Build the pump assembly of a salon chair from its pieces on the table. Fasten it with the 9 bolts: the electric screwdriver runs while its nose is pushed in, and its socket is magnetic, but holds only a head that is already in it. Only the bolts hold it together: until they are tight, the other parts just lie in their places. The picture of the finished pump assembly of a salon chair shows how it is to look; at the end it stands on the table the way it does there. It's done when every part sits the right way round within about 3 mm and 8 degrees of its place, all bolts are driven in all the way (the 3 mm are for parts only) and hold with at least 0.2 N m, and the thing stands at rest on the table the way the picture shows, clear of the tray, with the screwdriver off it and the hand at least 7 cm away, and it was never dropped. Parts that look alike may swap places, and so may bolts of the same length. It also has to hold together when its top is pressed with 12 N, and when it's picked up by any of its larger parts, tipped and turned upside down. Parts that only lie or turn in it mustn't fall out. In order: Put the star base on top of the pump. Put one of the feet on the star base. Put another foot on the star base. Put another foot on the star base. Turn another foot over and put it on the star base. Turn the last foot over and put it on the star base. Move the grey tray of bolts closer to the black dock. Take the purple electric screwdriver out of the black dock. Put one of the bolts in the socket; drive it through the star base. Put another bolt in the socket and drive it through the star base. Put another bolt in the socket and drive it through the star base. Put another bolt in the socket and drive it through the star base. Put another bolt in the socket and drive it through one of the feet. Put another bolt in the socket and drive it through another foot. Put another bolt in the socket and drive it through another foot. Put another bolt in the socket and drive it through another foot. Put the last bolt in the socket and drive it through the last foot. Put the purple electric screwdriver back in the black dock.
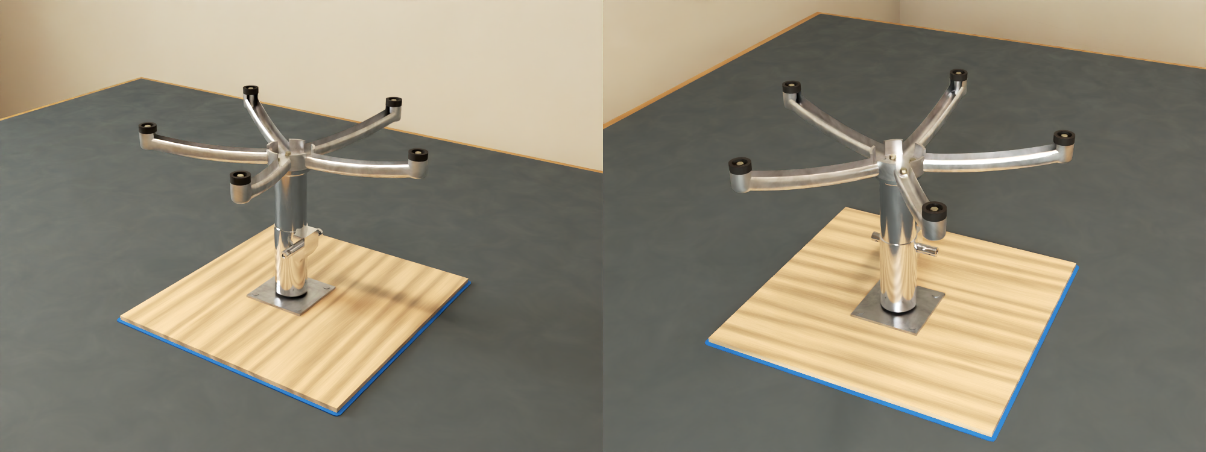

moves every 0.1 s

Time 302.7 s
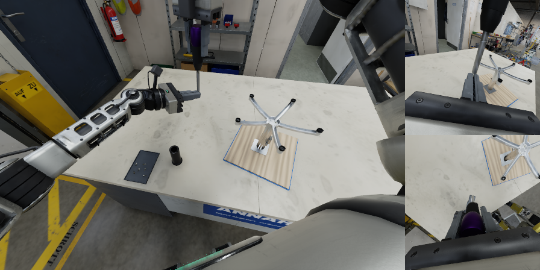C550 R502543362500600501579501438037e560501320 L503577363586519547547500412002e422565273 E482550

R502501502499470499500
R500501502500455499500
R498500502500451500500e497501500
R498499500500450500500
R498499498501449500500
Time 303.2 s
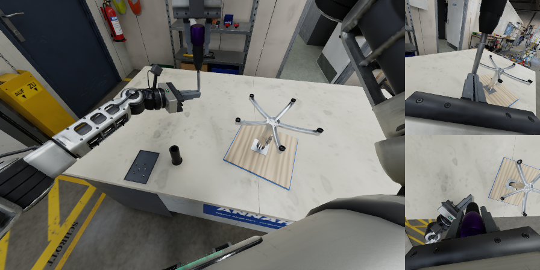C550 R502543363500600500599500511037e558503321 L503577363586519547548500412001e422565273 E482550

R499500498501449500500
R501500498500450500500
R501500500500450500500
R501499501500450500500
R500499501500454500500
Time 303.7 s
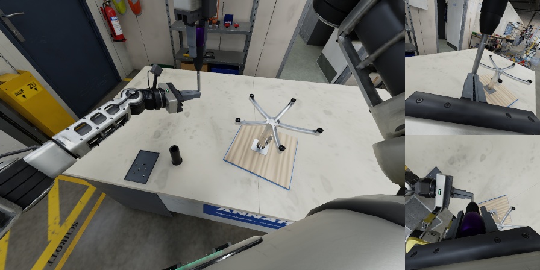C550 R502543363500600501548499588037e559505321 L503577363586519547548500412001e422565273 E482550

R499500500500466500500
R499500500500501500500
R500500500500535500500
R500500500500548500500
R500500499500550500500e501494498
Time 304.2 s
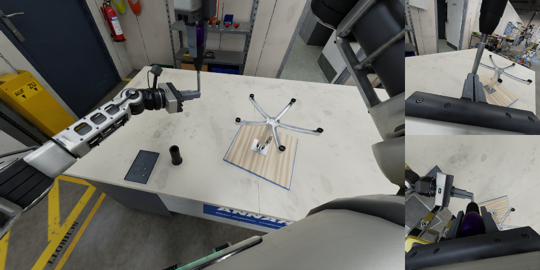C550 R502544363500600500562500579037e559505321 L503577363586519547547500412001e422565273 E482550

R500500499500548500500
R500499500500542500500
R500500500500525500500
hold
hold
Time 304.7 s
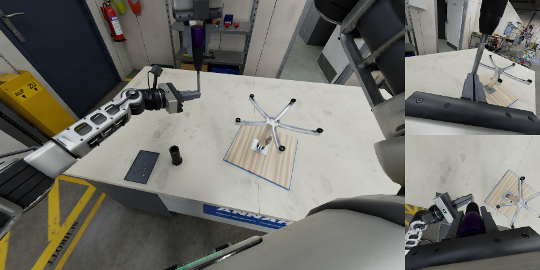C550 R502544363500600500595499531037e559503321 L503577363586519547547500412002e422565273 E482550

hold
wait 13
L500500500500500500515
L500500500500500500508
hold
L492503495
